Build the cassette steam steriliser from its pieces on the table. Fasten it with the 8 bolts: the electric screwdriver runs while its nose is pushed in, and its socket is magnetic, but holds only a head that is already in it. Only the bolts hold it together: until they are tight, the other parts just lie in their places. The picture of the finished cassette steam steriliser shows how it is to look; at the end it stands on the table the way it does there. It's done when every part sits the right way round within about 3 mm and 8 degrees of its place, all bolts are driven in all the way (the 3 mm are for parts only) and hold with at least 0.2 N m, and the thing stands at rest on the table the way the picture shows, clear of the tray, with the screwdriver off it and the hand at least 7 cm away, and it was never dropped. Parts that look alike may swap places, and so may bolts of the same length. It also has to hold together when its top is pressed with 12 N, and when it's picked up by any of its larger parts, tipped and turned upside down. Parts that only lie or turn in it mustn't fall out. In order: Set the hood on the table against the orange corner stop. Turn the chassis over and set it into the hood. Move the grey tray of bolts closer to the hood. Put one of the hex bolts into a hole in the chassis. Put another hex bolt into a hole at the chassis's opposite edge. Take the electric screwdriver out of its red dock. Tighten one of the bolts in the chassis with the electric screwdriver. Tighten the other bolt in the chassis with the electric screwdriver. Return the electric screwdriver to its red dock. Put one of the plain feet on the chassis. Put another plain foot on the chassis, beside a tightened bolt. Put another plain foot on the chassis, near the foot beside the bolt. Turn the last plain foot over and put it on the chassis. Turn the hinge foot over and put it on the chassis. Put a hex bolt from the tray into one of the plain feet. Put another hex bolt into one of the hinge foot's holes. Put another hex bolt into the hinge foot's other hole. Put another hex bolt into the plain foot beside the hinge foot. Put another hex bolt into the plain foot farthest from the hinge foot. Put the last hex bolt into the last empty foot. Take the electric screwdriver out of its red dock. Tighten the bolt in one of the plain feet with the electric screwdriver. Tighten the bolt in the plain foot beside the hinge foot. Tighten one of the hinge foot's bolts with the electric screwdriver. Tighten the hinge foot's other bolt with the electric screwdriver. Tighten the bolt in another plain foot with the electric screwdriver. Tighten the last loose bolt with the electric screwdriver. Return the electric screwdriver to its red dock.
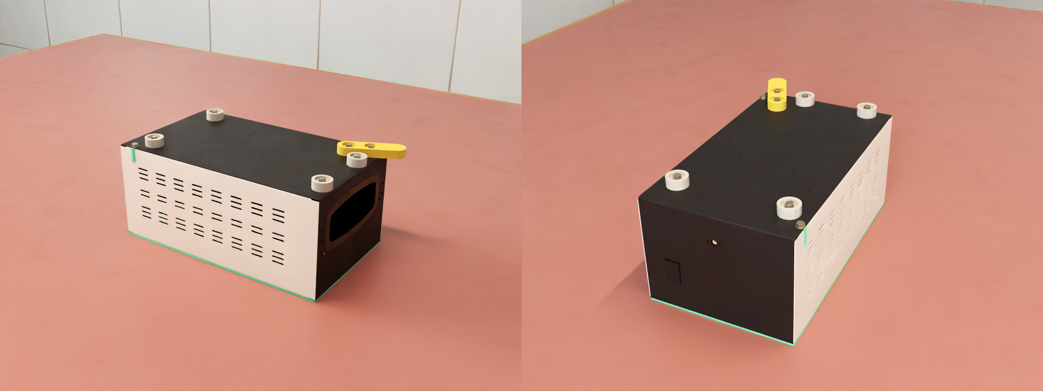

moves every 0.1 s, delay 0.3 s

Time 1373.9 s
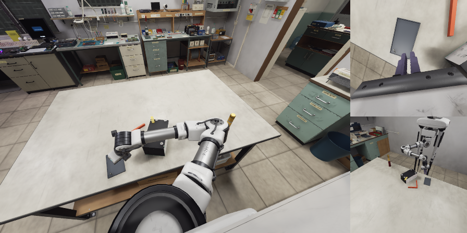C546 R423655311468594511562512577010e526598325 E483547

R490520483495507488500
R494513490496505493500
R498506495498502497500
hold
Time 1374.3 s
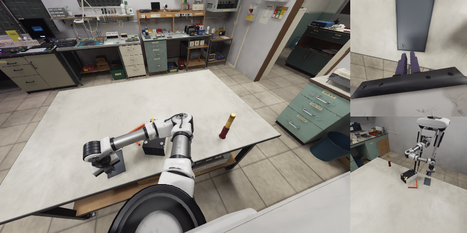C546 R415666300495600503576502565010e501603329 E483547

hold
hold
hold
hold
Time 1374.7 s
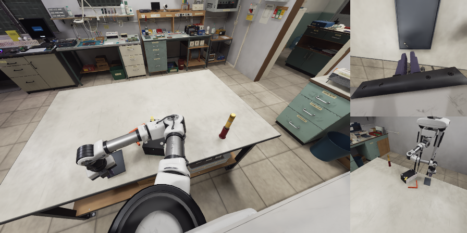C546 R414669298499600500578500563010e499604329 E483547

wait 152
R499501501
R497503503
R495506505
R493511508
R492514509
R494514507
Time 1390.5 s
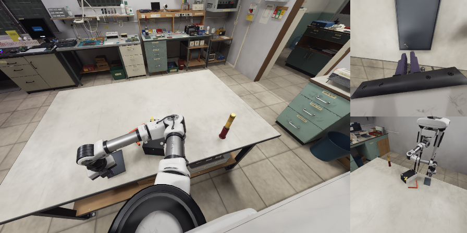C546 R413669299499600500578500563010e498604329 E483547

R496513504
R498510502
R499507501500501500500
R501507501
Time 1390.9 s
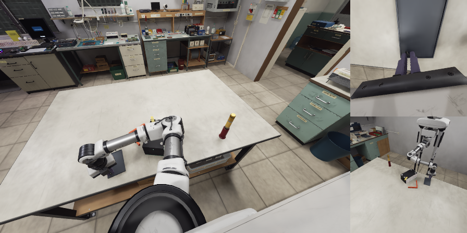C546 R410675302500600500578500563010e496606329 E483547

R500504500
hold
hold
hold
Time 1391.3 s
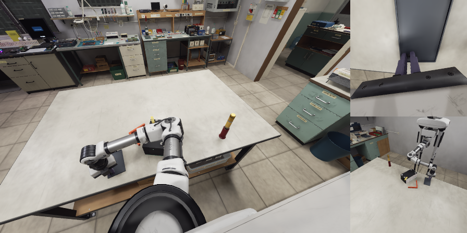C546 R410677302500600500578500562010e496607328 E483547

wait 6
R500502500500500500497
hold
hold
R500502500500500500506
R500502500500500500506
hold
